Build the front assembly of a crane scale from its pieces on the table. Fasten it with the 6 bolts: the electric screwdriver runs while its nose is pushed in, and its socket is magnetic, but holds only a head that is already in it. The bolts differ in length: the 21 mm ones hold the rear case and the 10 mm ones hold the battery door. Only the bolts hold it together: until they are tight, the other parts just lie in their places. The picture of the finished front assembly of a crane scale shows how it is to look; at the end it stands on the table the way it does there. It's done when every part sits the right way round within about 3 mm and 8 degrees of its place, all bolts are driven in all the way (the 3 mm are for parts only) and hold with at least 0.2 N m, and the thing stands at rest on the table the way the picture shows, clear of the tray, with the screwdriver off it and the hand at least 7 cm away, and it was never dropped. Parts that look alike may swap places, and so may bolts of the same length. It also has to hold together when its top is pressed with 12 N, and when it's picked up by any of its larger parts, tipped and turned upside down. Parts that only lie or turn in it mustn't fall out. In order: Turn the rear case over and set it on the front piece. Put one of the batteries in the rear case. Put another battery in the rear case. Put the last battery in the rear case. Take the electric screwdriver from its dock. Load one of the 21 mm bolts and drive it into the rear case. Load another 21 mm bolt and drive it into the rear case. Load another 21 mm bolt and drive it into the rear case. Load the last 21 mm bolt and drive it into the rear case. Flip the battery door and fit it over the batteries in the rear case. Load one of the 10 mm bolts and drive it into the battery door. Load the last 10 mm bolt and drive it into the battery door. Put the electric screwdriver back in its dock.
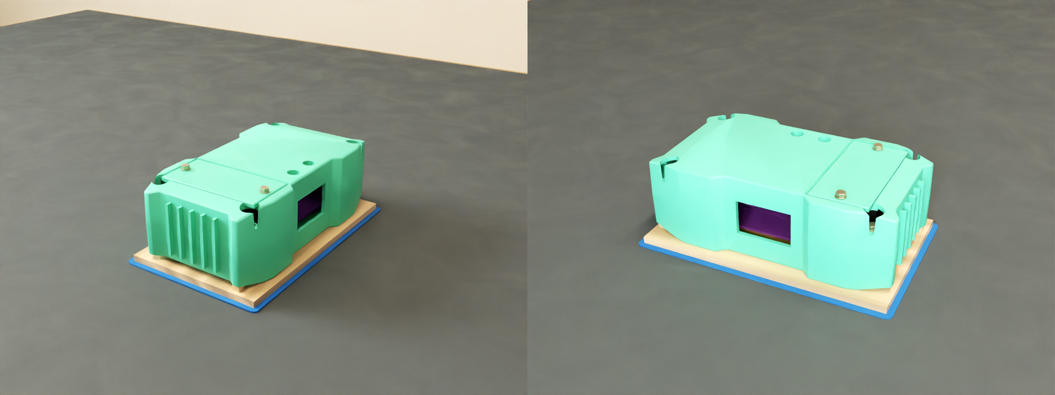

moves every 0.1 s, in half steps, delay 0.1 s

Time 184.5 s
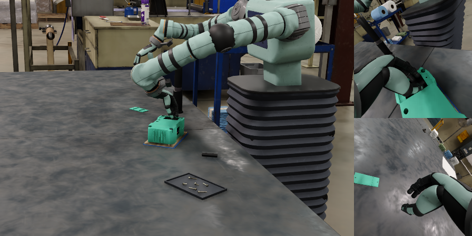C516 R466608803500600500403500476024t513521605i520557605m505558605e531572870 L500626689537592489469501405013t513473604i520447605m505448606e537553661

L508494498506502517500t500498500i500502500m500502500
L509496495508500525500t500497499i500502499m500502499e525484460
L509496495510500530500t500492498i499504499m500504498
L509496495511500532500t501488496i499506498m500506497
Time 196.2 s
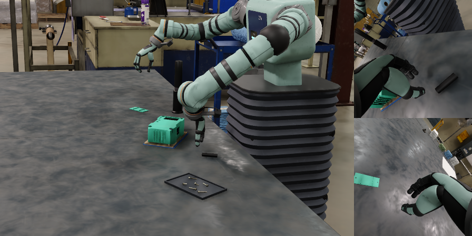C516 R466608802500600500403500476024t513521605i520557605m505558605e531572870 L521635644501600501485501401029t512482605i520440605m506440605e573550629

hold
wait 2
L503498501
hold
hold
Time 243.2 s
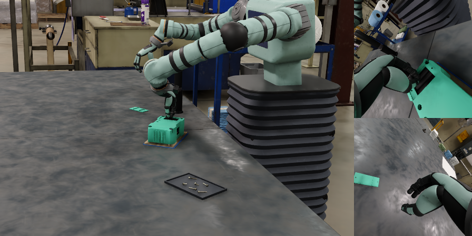C516 R466608803500600500403500476024t513521605i520557605m505558605e531572870 L496628691501600500463500407000t513461601i519455604m505455603e545551649

L511500496t501498499i500503499
L499496503t501496498i499504499m500502499
Lt501495498
Lt501494498i499504499m500503499
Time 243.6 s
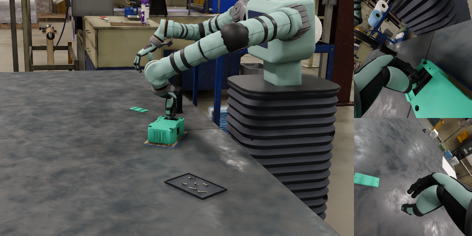C516 R466608803500600500403500476024t513521605i520557605m505558605e531572870 L496629691500600500463500407000t513461602i520455604m505455603e546551649

Lt501493498i499505498
Lt501492497m500503499
Lt499508503i500498501m500497502
hold
hold
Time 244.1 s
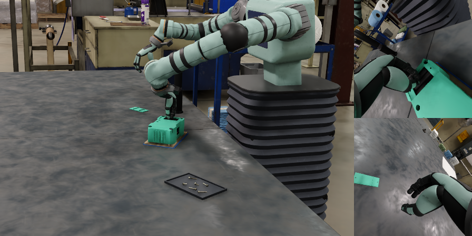C516 R466608803500600500403500476024t513521605i520557605m505558605e531572870 L496628691500600500463500407000t513463603i520454605m505454605e545551649

L506498498
L513498496
L517498494
hold
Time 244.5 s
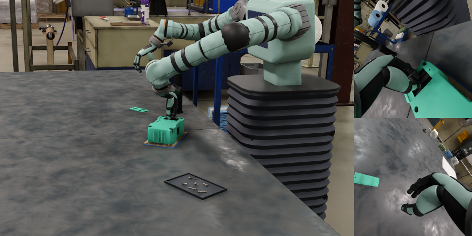C516 R466608803500600500403500476024t513521605i520557605m505558605e531572870 L497628691500600500463500407002t512468604i520453605m505453605e546551648

hold
Lt501502500
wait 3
Lt501502501
Lt501503501i500499500
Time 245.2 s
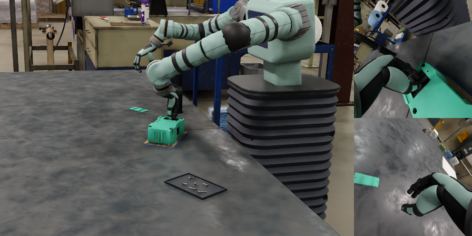C516 R466608803500600500403500476024t513521605i520557605m505558605e531572870 L498628690500600500463500407003t513468604i520453606m505453605e547550647

L502488499
L500474500t501505501i500498500m500498500
L490466503t500506500i500494500m500494500
L484464508t499501500i500498500m500498500
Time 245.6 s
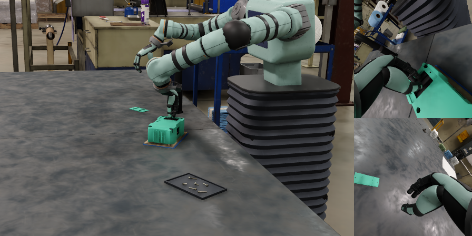C516 R466608803500600500403500476024t513521605i520557605m505558605e531572870 L497625690500600500463500407007t514472605i520452605m505452605e547549647

L480466511t499504500i500494500m500494500
L482472510t499506500i500493500m500493500
L489484506m500494500
L499492503500500500500
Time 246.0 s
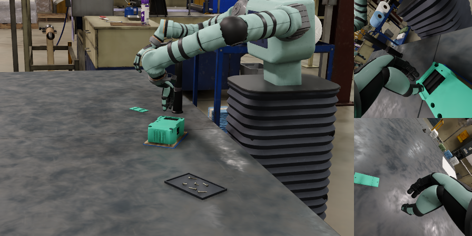C516 R466608803500600500403500476024t513521605i520557605m505558605e531572870 L493619692500600500463500407020t512477605i520444605m505444605e545546649

hold
L504498499
hold
hold
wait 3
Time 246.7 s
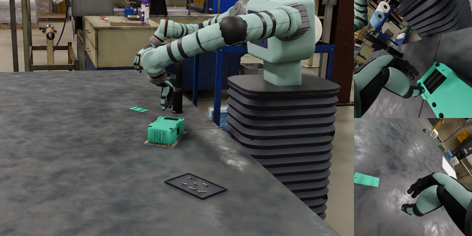C516 R466608803500600500403500476024t513521605i520557605m505558605e531572870 L493619692501600500463500407024t512479605i520442605m505442605e544546650

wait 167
L503496497500498500500
L506494487500488500500
L510492473500476500500
L515488455500460500500
L519486441500446500500
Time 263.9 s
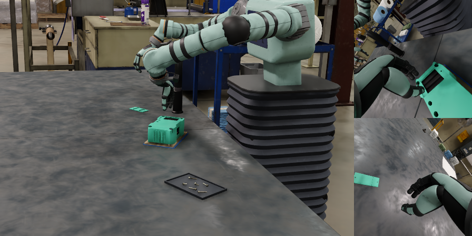C516 R466608803500600500403500476024t513521605i520557605m505558605e531572870 L494618690501600500472500404024t512479605i520442605m505442605e547545646

L521484436500440500500
L521484434502438499500
L521486434502438499500
L521486436500438500500
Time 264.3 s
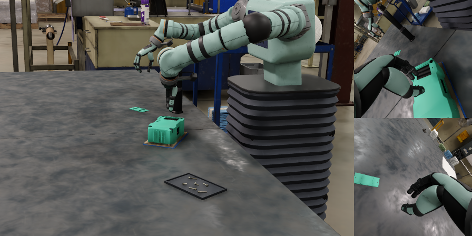C516 R466608803500600500403500476024t513521605i520557605m505558605e531572870 L498616676501600500516500401025t512479605i520442605m505442605e562542634

L520486439500440500500
L519486441500444500500
L515488455500456500500
L511490469500470500500
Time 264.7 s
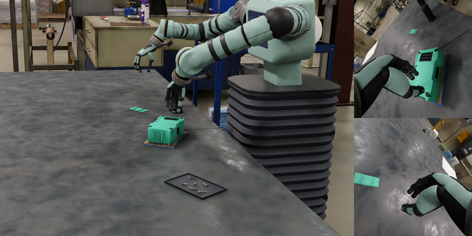C516 R466608803500600500403500476024t513521605i520557605m505558605e531572870 L502613662501600501558500419025t512479605i520442605m505442605e576536628

L506494485500484500500
hold
hold
hold
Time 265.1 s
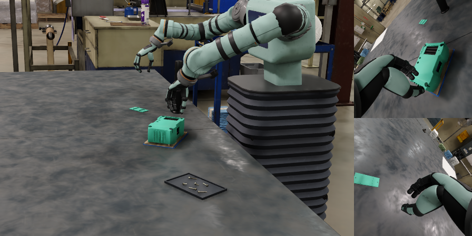C516 R466608802500600500403500476024t513521605i520557605m505558605e531572870 L503612658501600501569500428025t512479605i520442605m505442605e580534627

L502496499
hold
hold
hold
R503490501
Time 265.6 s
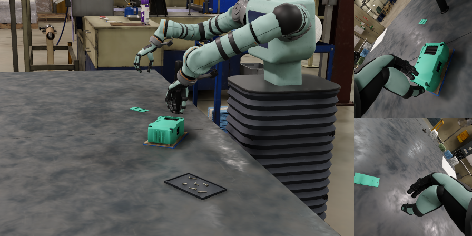C516 R466608802500600500403500476024t513521605i520557605m505558605e531572870 L503612658501600501569500428025t512479605i520442605m505442605e580534627

R503476501
R502460499
R501448497
R502450499
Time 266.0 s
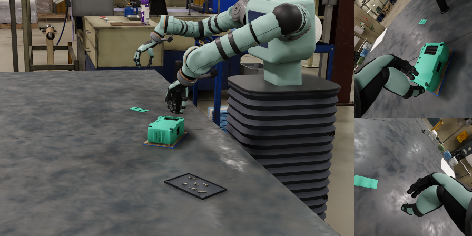C516 R466602802500600500403500476024t513521605i520557605m505558605e530570870 L503612658501600501569500428025t512479605i520442605m505442605e580534627

R503460501
R503474501
hold
hold
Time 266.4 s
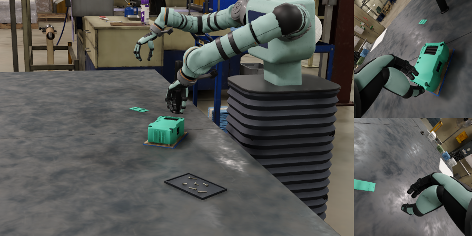C516 R466595802500600500403500476024t513521605i520557605m505558605e528565871 L503612658501600501569500428025t512479605i520442605m505442605e580534627

hold
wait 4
B500503500
B499510500
R503496497 B498519500
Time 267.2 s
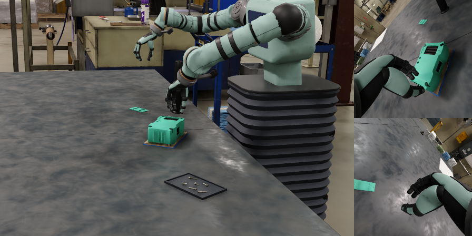C516 R466595802500600500403500476024t513521605i520557605m505558605e528564870 L503612658501600501569500428025t512479605i520442605m505442605e580534626

B498529500
L506500492 B498538500
B497546500
B496552500
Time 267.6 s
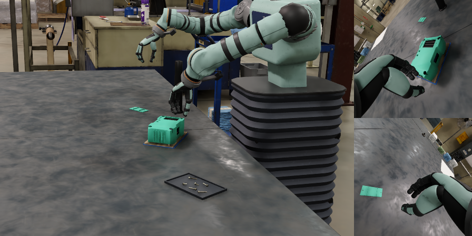C516 R470595791500600500403500476024t513521605i520557605m505558605e532564858 L507612647501600501569500428025t512479605i520442605m505442605e584534615

B496558499
B496562499
B495565500
B495567500
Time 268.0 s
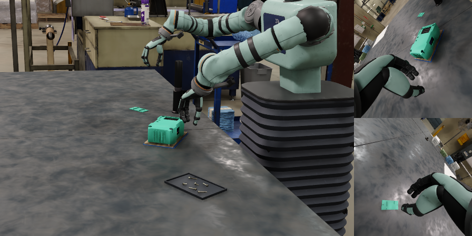C516 R478595767500600500403500476024t513521605i520557605m505558605e540564835 L515612623501600501569500428025t512479605i520442605m505442605e592534591

B495568500
B495566500
B496563500
B496559500
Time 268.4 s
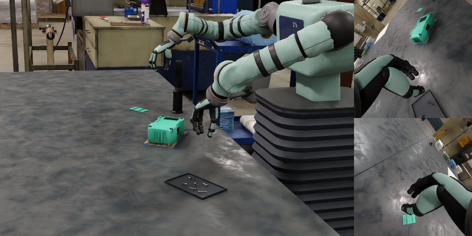C516 R487595738500600501403500476024t513521605i520557605m505558605e549564807 L524612594501600501569500428025t512479605i520442605m505442605e601534563

B496553500
B497546500
B497538500
B497530500
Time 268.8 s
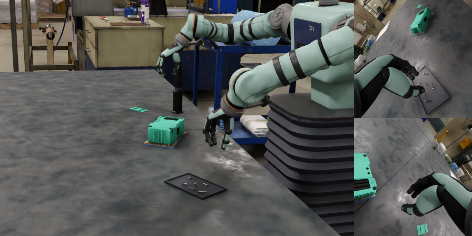C516 R495595715500600501403500476024t513521605i520557605m505558605e557564784 L531613571501600501569500428025t512479605i520442605m505442605e608534540

B498521500
B500511500
hold
hold
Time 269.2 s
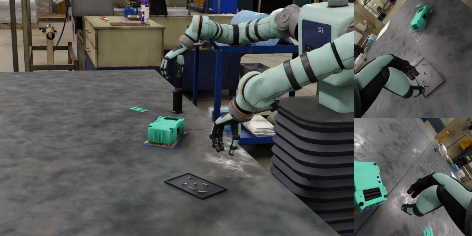C516 R498595706500600501403500476024t513521605i520557605m505558605e560564775 L535612562501600501569500428025t512479605i520442605m505442605e611534531

hold
hold
hold
hold
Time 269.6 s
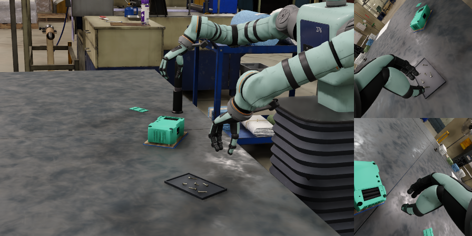C516 R497595707500600500403500476024t513521605i520557605m505558605e560564775 L534612563501600501569500428025t512479605i520442605m505442605e612534531

hold
hold
hold
hold
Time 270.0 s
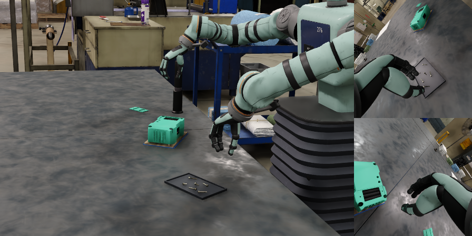C516 R498595707500600500403500476024t513521605i520557605m505558605e560564775 L534612562501600501569500428025t512479605i520442605m505442605e611534531

hold
hold
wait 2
R501500502504496501500
R501506504512490504500
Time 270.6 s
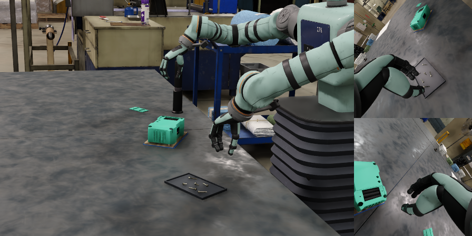C516 R498595707500600500403500476024t513521605i520557605m505558605e560564775 L534612562501600501569500428025t512479605i520442605m505442605e611534531

R502512506521480506500
R500516506532470508500
R499520509544462511500e491514486
R497524511552452512500
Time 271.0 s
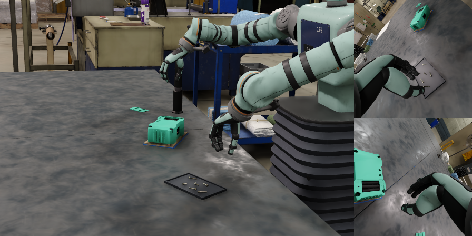C516 R497598708494599516407501462024t513521605i520557605m505558605e559565774 L534612562501600501569500428025t512479605i520442605m505442605e611534531

R496526512563444513500e488516483
R493522511572438514500
R490518508580432514500e484518478
R489512504590426512500e486522475
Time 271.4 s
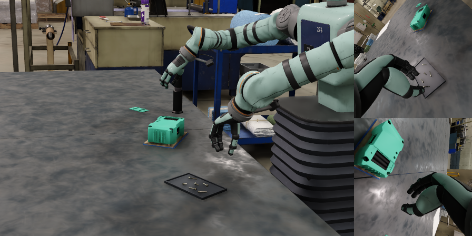C516 R495603712470580552430518431024t513521605i520557605m505558605e557568771 L534612562501600501569500428025t512479605i520442605m505442605e611534531

R491506497599424512500e485522473
R489498487602422511500e484520471
R490492476609422511500e484518471
R495486466613426511500e484518471
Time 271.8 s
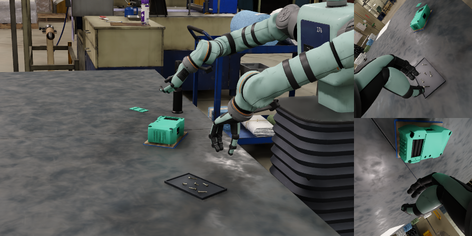C516 R491604711428529563468567433024t513521605i520558605m505558605e554572766 L534612562501600501569500428025t512479605i520442605m505442605e611534531

R502480455615430511500e486518471
R507480445616434513500e486516471
R514480439614438515500e487514473
R521482436612446516500e489514472
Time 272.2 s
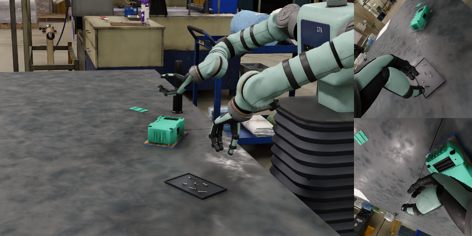C516 R489599700403482518481598498024t513521605i520558605m505558605e551576759 L534612562501600501569500428025t512479605i520442605m505442605e611534531

R526484437609454517500e489512472
R531488439603460519500e490508476
R534492443593466520500e491508478
R534492449582474519500e491506480
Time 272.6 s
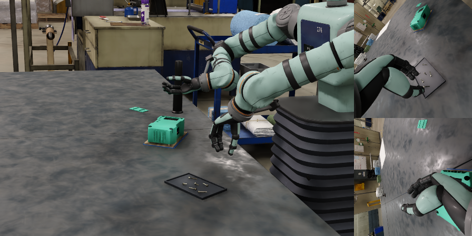C516 R495596684409478464459568561024t513521605i520558605m505558605e548578754 L534612562501600501569500428025t512479605i520442605m505442605e611534531

R532494458573480518500e492506482
R531496465561482518500e493504485
R527498474547486516500
R520496483535492512500e495500491
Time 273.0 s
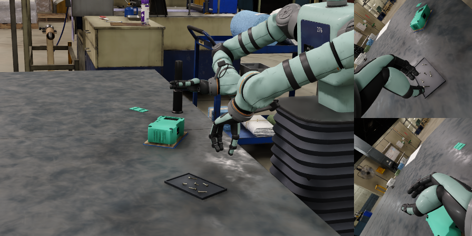C516 R502595673420493441441520578024t513521605i520558605m505558605e547580750 L534612562501600501569500428025t512479605i520442605m505442605e611534531

R513496489523496507500
R509498495512498504500
R504498499
hold
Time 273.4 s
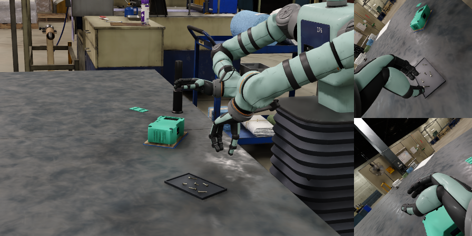C516 R505595670422501437437501578024t513521605i520558605m505558605e546580748 L534612562501600501569500428025t512479605i520442605m505442605e612534531

hold
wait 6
Rt500499500i500501500m500501500
R503498516i500502500
R506502536i500501500
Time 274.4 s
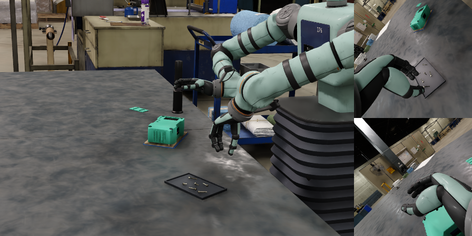C516 R505596670422500437437501578025t513521605i520558605m505558605e546580748 L534612562501600501569500428025t512479605i520442605m505442605e612534531

R509506560t500495500i500505500m500505500
R512512582t500499500i500501500m500501500
R513514597t500494500i500505500m500506500
R513512603t500499500i500501500m500501500
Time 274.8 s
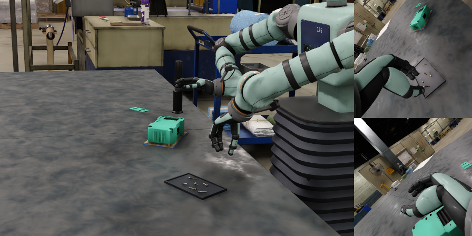C516 R507598685423501437437501577030t512518605i520561605m505561605e550576759 L534612562501600501569500428025t512479605i520442605m505442605e612534531

R513512603t500494500i500506500m500506500
R514512601498500501500t500499500i500501500m500501500
R512512601t500494500i500505500m500505500
R513512605500500500500t500499500i500501500m500501500
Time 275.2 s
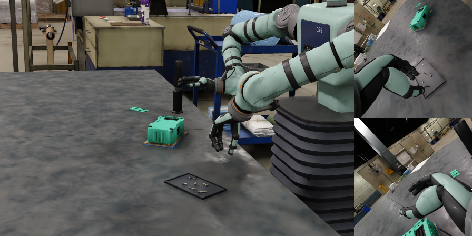C516 R509601708423500436436501577039t512514605i520565605m505566605e559564774 L534612562501600501569500428025t512479605i520442605m505442605e611534531

R515514609t500494500i500506500m500505500
R515514609t500499500i500501500m500501500
R513516605t500494500i500505500m500505500e531458524
R511518604t501498500i500501500m500501500
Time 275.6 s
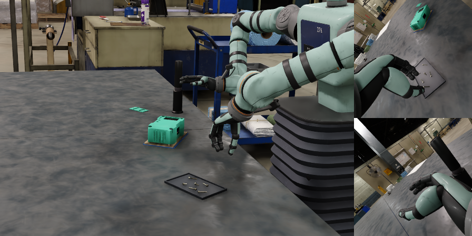C516 R512605731423500436436501577047t512510605i520569605m505569605e569552784 L534612562501600501569500428025t512479605i520442605m505442605e611534531

R510518602t501493500i500506500m500506500
R512514599t500498500i500502500m500502500
R512512601t500494500i500507500m500507500
R513514603t500490500i500510500m500511500
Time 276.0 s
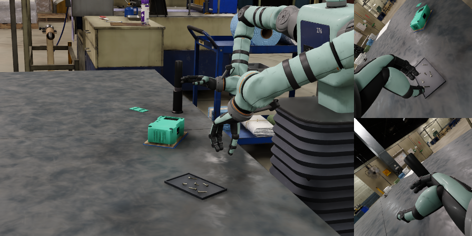C516 R514609754423500436436501577056t513505605i520574605m505574605e575546788 L534612562501600501569500428025t512479605i520442605m505442605e611535531

R513514599t500485498i500514499m500515500
R512512593t500489498m500513499
R507510572
R505506547m500502500
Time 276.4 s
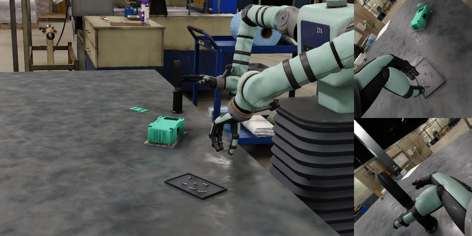C516 R517613775423500436436501577080t513491604i520588605m505589605e579545789 L534612562501600501569500428025t512479605i520442605m505442605e611535531

R504502524
hold
hold
hold
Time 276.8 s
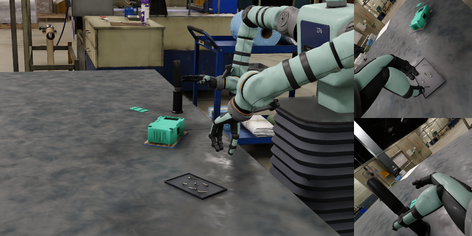C516 R517614780423500436436501577080t513490603i520589604m506590605e579546789 L534612562501600501569500428025t512479605i520442605m505442605e611535531

hold
hold
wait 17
R496496495
R485494486
